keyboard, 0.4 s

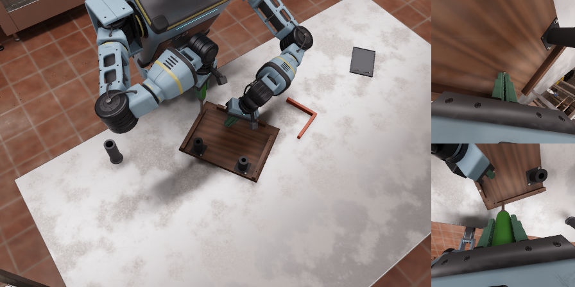R -39 1014 768, -4 100 2, -51 0 -86, 33. L 57 1171 734, -48 88 -2, -88 -48 -1, 2. Base. Camera 1961, 1 88 48, 100 -1 0

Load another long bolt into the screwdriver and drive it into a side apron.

R> a7 f1 w1 k1 l3 x33 L> x1
